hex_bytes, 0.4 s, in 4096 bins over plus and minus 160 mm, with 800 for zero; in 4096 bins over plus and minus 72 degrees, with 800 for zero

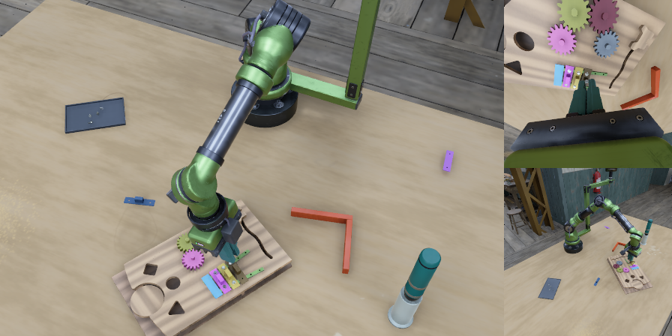R -43 910 529, 23 97 -1, 46 -10 88, 6. Camera 993, 0 78 63, 100 0 0

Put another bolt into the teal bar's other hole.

5D976888B888A577F7FF8
